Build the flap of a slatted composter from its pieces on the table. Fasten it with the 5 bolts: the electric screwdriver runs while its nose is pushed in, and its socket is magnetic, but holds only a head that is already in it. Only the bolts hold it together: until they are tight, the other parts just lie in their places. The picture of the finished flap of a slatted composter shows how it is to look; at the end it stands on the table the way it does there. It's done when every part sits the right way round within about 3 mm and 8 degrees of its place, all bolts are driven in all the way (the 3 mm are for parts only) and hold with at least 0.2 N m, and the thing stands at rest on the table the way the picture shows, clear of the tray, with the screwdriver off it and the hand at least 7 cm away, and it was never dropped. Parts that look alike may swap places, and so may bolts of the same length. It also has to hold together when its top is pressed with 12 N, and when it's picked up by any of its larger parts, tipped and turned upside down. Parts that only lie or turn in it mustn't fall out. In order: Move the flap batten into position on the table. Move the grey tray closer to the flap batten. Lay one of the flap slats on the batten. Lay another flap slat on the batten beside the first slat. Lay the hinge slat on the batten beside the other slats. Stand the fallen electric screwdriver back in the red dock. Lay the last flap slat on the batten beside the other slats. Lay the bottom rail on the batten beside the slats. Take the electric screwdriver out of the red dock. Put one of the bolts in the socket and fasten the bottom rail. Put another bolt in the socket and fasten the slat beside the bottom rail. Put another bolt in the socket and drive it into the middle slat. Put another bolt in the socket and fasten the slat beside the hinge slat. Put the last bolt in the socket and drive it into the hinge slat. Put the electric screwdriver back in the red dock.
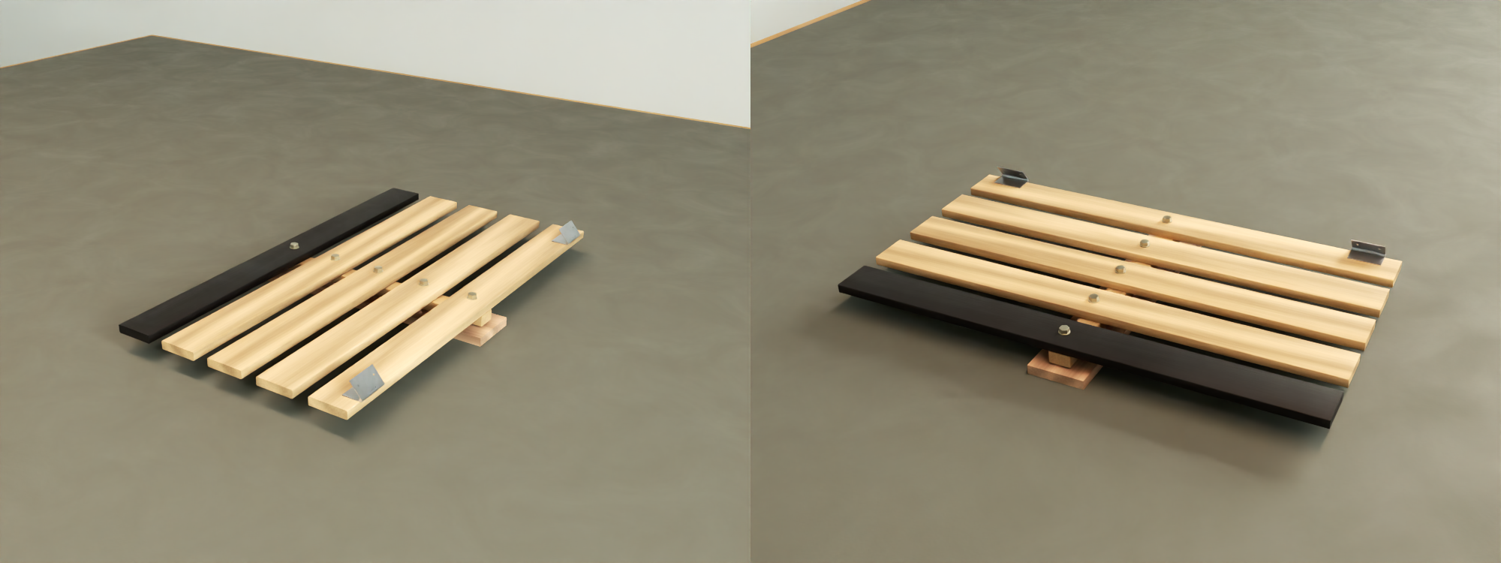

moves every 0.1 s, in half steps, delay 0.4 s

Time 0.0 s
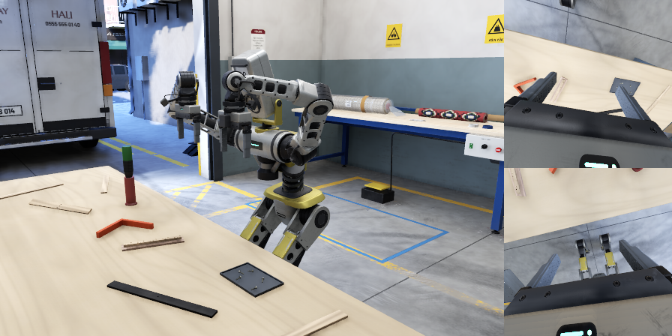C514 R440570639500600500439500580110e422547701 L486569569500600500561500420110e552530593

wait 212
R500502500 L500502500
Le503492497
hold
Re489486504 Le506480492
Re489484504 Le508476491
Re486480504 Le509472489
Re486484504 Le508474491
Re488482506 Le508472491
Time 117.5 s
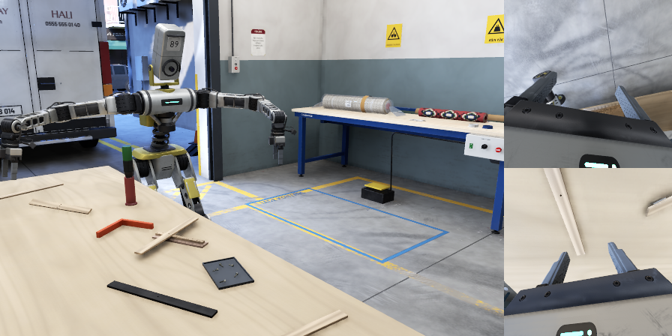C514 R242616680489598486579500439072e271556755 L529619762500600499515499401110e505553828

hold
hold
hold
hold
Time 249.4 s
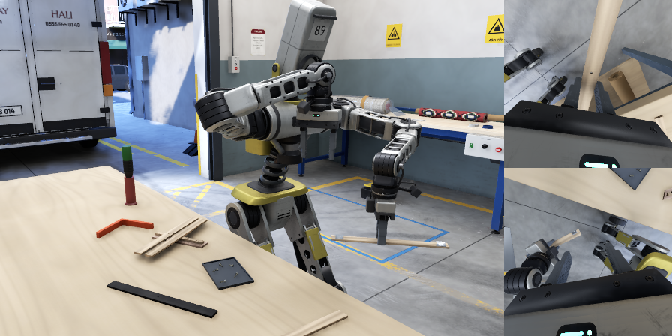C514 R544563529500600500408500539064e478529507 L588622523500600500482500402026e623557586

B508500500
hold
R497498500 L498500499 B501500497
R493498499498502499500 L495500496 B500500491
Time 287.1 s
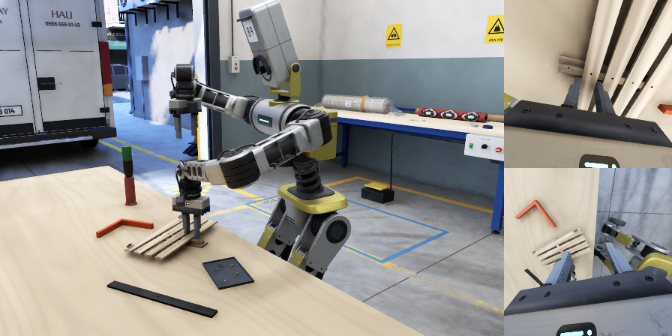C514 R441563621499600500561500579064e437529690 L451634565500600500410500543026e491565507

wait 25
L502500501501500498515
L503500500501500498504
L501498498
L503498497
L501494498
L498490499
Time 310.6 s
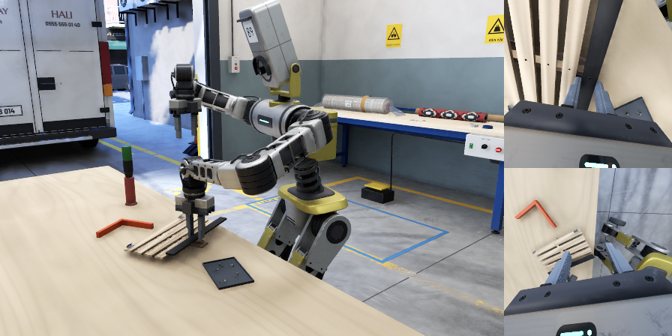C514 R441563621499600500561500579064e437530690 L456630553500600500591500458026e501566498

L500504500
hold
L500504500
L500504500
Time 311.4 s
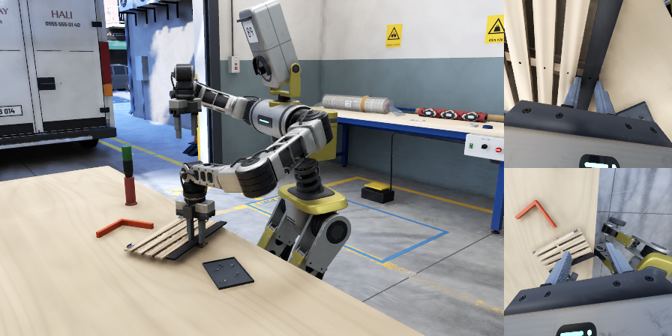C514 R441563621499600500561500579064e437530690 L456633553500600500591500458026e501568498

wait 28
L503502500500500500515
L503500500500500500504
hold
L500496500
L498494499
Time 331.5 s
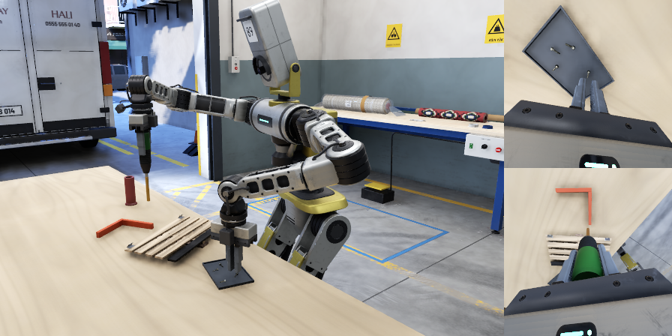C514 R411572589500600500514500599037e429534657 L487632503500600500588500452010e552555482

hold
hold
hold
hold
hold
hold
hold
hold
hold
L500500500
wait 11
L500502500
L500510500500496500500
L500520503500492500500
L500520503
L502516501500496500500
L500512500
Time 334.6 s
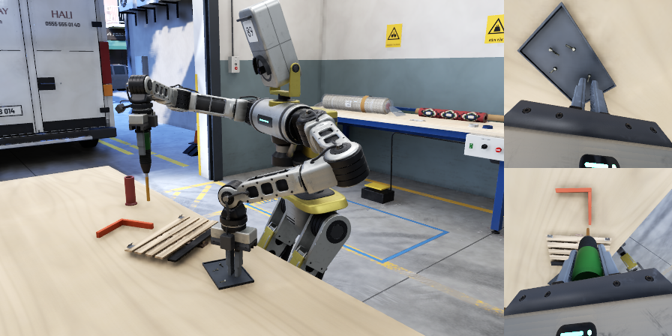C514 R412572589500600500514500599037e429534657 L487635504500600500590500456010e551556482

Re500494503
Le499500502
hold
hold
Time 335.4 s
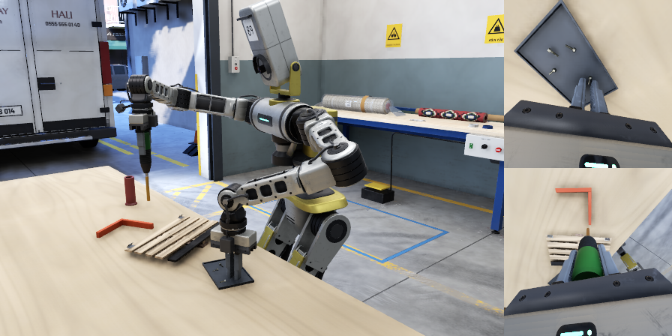C514 R412572589500600500514500599037e429533657 L486637504500600500590500456010e550556482

hold
L503504500500500500490
hold
hold
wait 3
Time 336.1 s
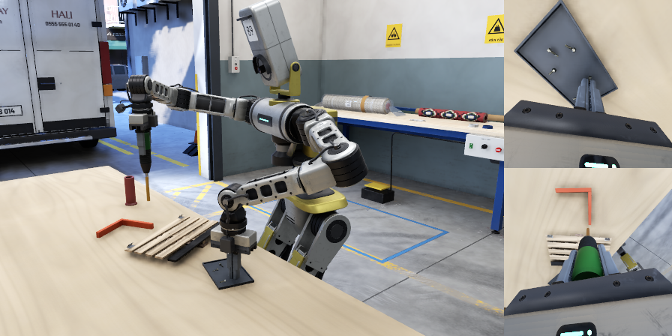C514 R412572589500600500514500599037e429533657 L486637504500600500590500456002e550556482

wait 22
L500496500
L500480503
L489464514506498499500
L472460537517492498500
L452470559528486500500
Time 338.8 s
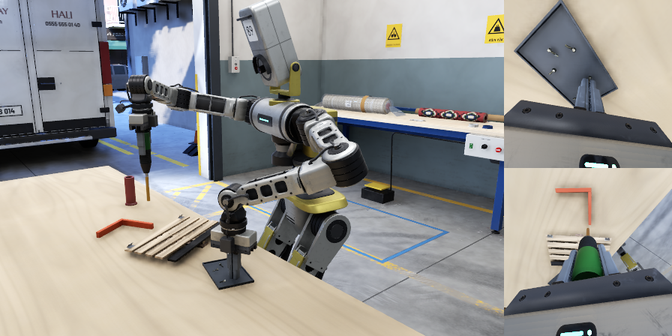C514 R412572589500600500514500599037e429533657 L487637504500600500590500456002e550556482

L438482576537482499500
L431490585542480499500e436518502
L428494586542480499500
L426494584544480500500
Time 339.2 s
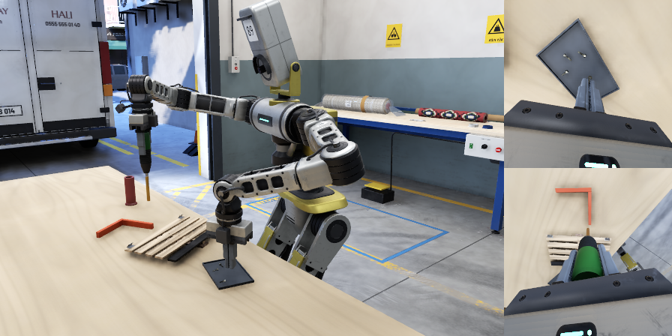C514 R412571589500600500514500599037e429533657 L483630509500600508592503460002e549555482

L426494584544480500500
L425492583543478501500
L425490583543478501500
L425490583544478500500
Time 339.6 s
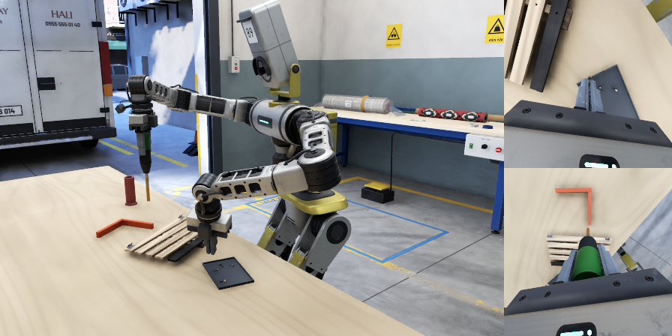C514 R411572589500600500514500599037e429534657 L468628527499593537596511476002e536559482

L423490582542480499500e448540532
L423490582542480499500
L423490582543478501500
L426490581543478501500
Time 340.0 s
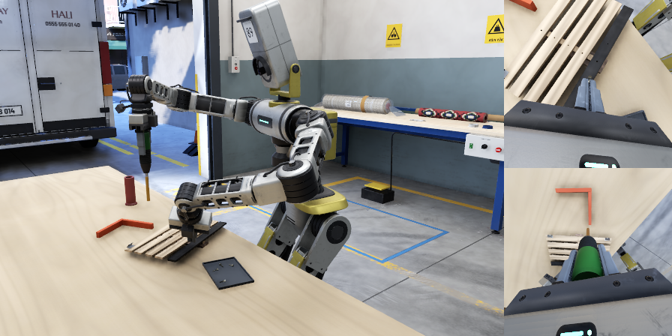C514 R412571589500600500514500599037e429534657 L452626545491577564599515495002e525567486

L426488579541478500500
L425488576542478499500
L426490572541480500500e463552565
L433490567536482501500
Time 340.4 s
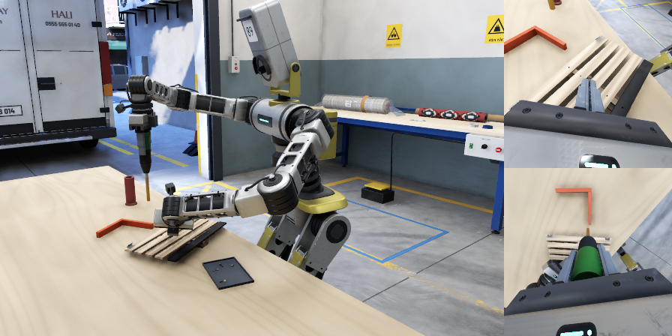C514 R412572589500600500514500599037e429534657 L436624562481553582598512515002e514577494

L445490558526486500500
L461492548517490501500
L474494541
L485494531503498500500
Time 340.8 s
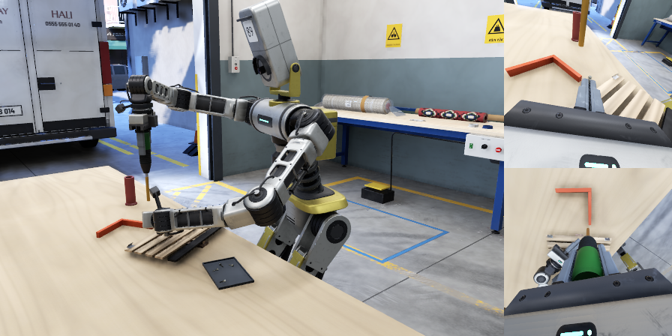C514 R412572589500600500514500599037e429534657 L420622578469527591595504531002e506589507

L495496516
L499500504
hold
hold
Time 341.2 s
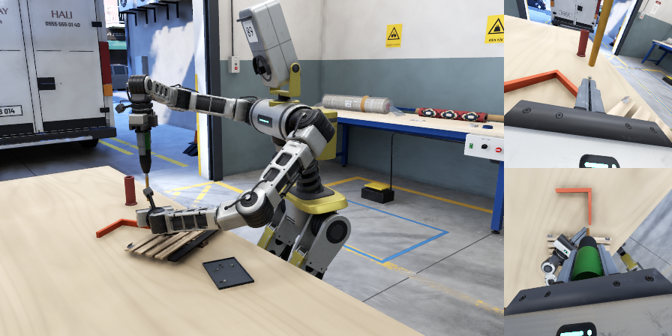C514 R412572589500600500514500599037e429534657 L412620589463517591593500537002e500594518

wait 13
R500500500
R502510501
R502516501
R502512501
R502504501 L500498500
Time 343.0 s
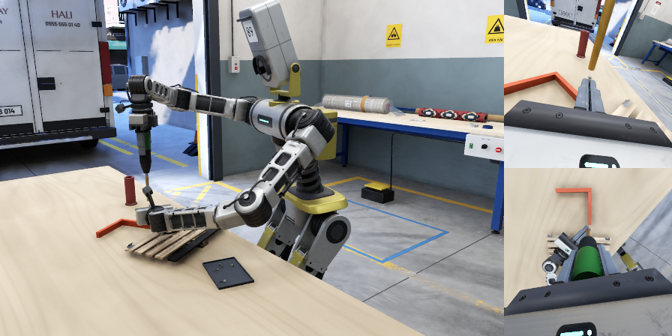C514 R412572589500600500514500599037e429534657 L412620590463517592593500537002e499594519

R502502501
R500502503500504500500
R500502503500510500500
R502500501500524500500
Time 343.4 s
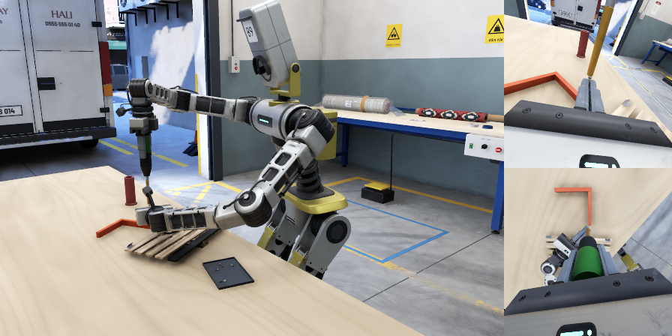C514 R412574589500600500514500599037e429535657 L412620590463517592593500537002e499594519

R500500500500548500500e502492501
R500500500500570500500
R498498499500582500500
R498498499500578500500
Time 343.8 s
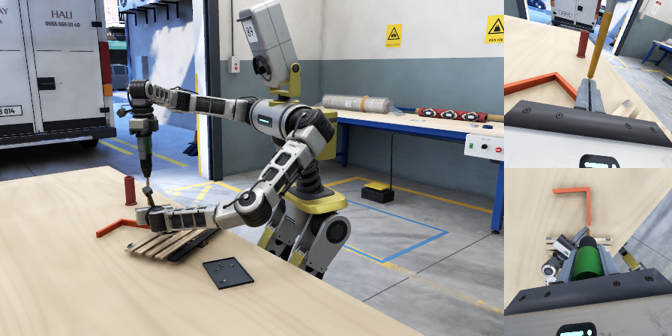C514 R412575589500600500520500598037e429536658 L412620590463517591593500537002e499594519

R498498499500554500500
R501498498499518502500
R503498500499470502500
R503498500499434502500e500498500
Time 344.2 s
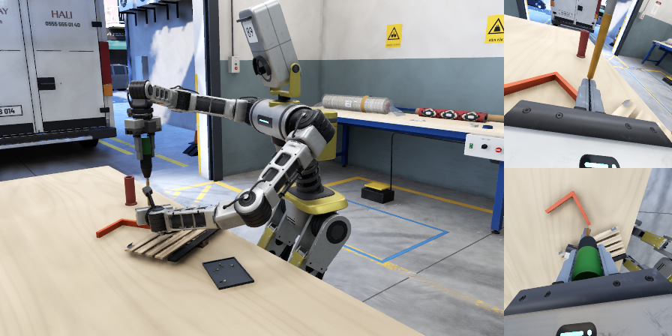C514 R412576589501600500565500576037e429535658 L412620590463517591593500537002e499594519

R503498500500416500500
R502498501500410500500
R502498501500410500500
R499498502500410500500e500500500
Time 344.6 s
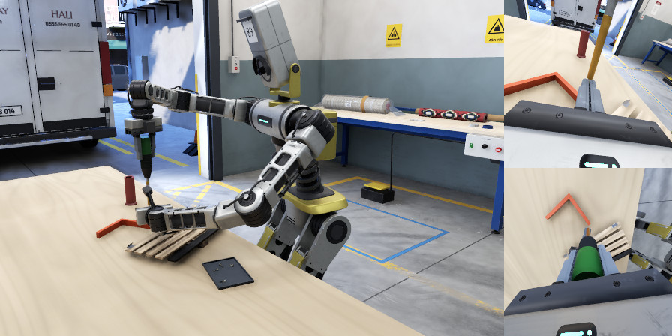C514 R412576589500600500565500576037e429535658 L412620590463517591593500537001e499594519

R500498500500410500500
R501498498501414498500
R501498498500422500500
R501498498500450500500
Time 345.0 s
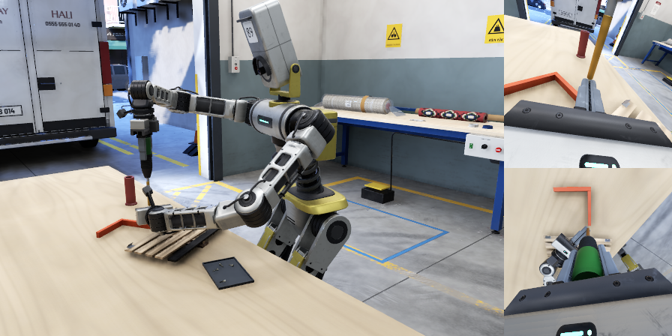C514 R412576589500600500506500600037e429536658 L412620590463517591593500537002e499594519

R503498500500504500500
R503498500500550500500e502492501
R500498500500574500500
R500498500498578499500
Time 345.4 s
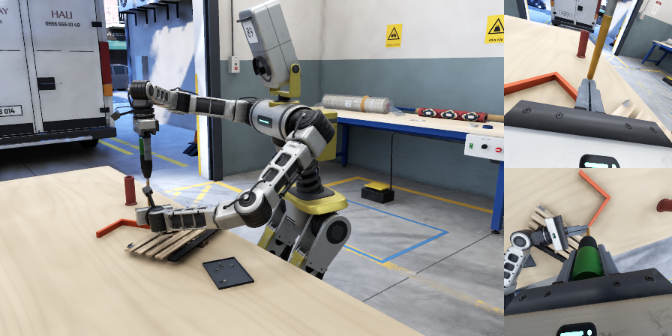C514 R412576589500600500449500586037e429537658 L412620590463517591593500537001e499594518

R500498500498570499500
R500498500500552500500
R500498500500528500500
hold
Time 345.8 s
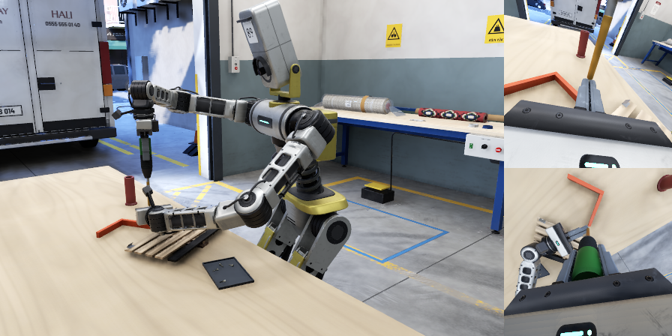C514 R412576589500600500483499599037e429536658 L412620590463517592593500537001e499594518

hold
hold
hold
hold
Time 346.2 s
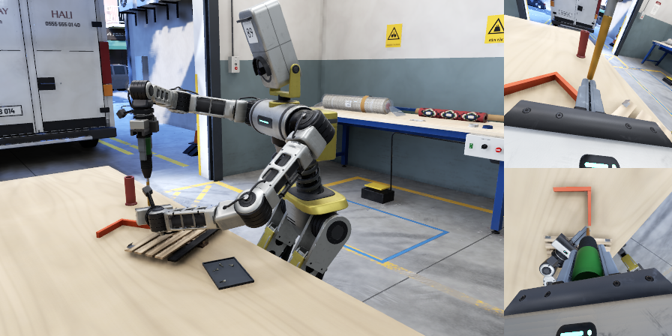C514 R412576589500600500515500599037e429536658 L412620590463517592593500537001e499594518

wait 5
L502500501500500500517
hold
hold
hold
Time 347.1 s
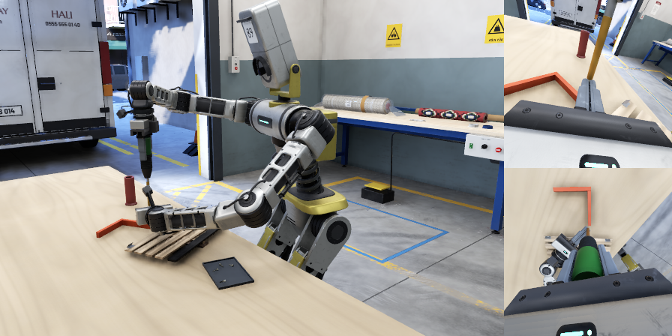C514 R412576589500600500515500599037e429536658 L412620590463517592593500537001e499594518

hold
hold
hold
R500494500 L501500496
R500490500 L502500494
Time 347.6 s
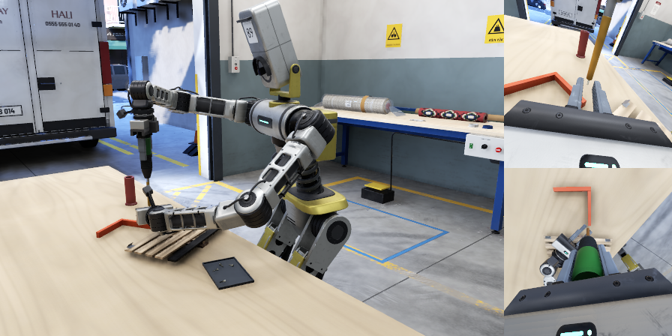C514 R412576589500600500515500599037e429536658 L412620590463517592593500537018e499594518

R501486498 L504500488
R501486498 L507500485
R500490500 L506500489e505494494
L503500497
hold
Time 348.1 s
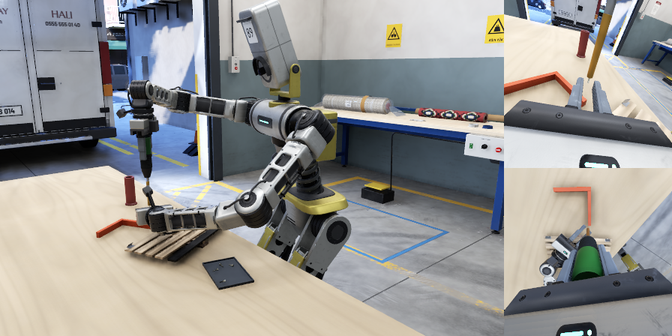C514 R412575589500600500515500599037e429536658 L412620589463517591593500537018e500594518

hold
hold
hold
hold
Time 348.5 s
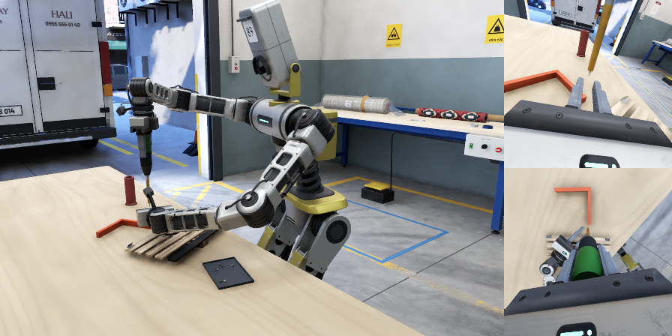C514 R412574589500600500515500599037e429534657 L413620587463517591593500537018e501593517

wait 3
R503498500 L501500498
R512498492 L512500492
R525500482 L524502483496500499500
R544502469 L540504470493500496500
R560506461 L552504462488500496500
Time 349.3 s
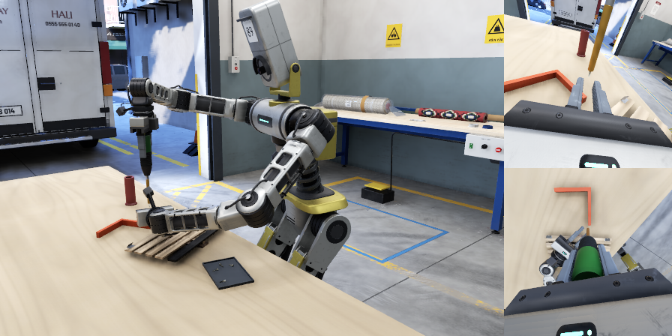C514 R412574589500600500515500599037e429535658 L413620587463517592593500537018e501593517

R567508456e504496467 L561506457488500496500
R566510453 L565504455488500496500
R566510453 L567506456487500494500
R569510453 L567506456487502494500e552464449
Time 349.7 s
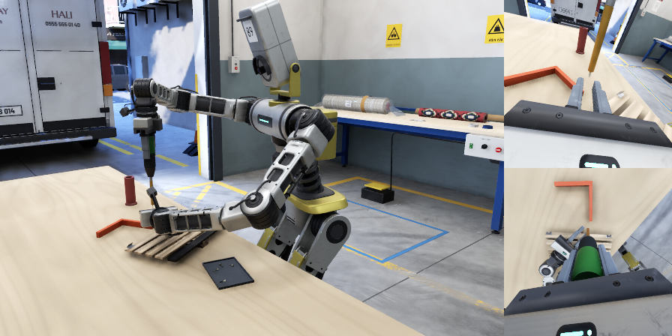C514 R417574586500600500515500599037e429535655 L418620584463520591593500537018e505593512

R569510453 L567506456487502494500
R570512452 L565506455487500494500
R565514452 L563508458487500494500
R557514456498498499500 L561512460485502493500
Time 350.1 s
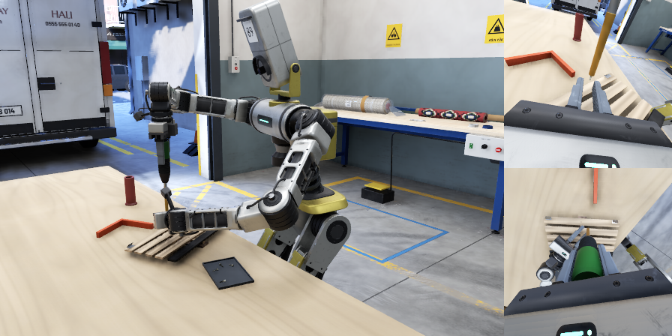C514 R431577576500600500515500599037e430535647 L431621574464530588592500538018e516588500

R550518461e516502459 L556518466482502490500
R548520467 L551520472481500492500
R540516473 L539520480482500493500
R529512480 L529518487487500494500
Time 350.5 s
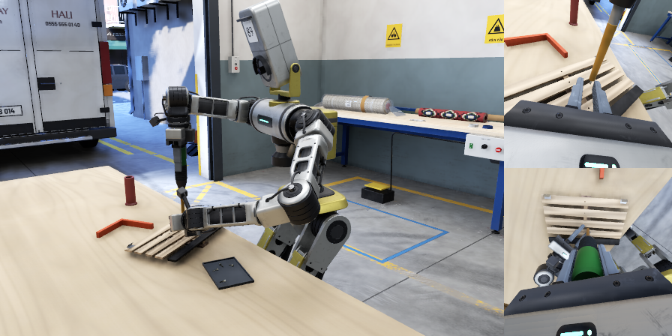C514 R446580565500600500514500599037e433535636 L445623565465540585593500538018e528581491

R516508487 L514512496493500496500
hold
L500500500
hold
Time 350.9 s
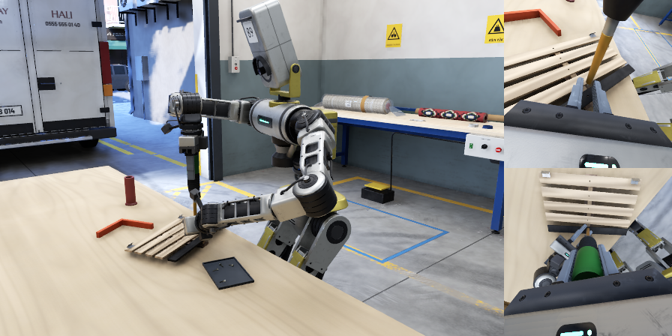C514 R456584558500600500514500599037e436537628 L456627558468553579593500538018e535575487

hold
hold
hold
hold
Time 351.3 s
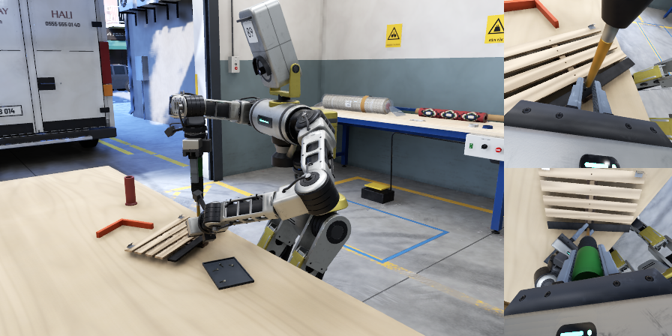C514 R457586556500600499514500599037e437537626 L457628558469556577593500538018e536574486

hold
hold
hold
hold
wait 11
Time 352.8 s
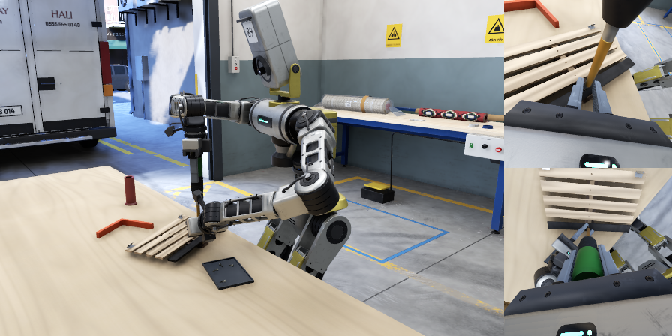C514 R457586556500600499514500599037e437537626 L457628558469556577593500538018e536574486

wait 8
R500500500 L500504500
R499506502 L500508500
R499510502 L499512502500502500500
R500508500 L499510502
R500506500 L500508500
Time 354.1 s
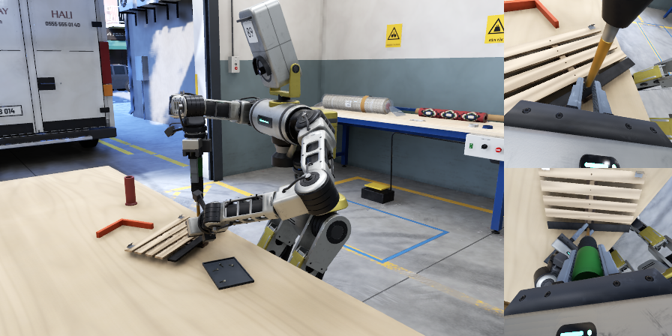C514 R457586556500600499514500599037e437537626 L457628558469556577593500538018e536574486

R500504500 L500504500
R500504500 L500506500
R500504500 L499508502
R500504500 L502508501498500499500
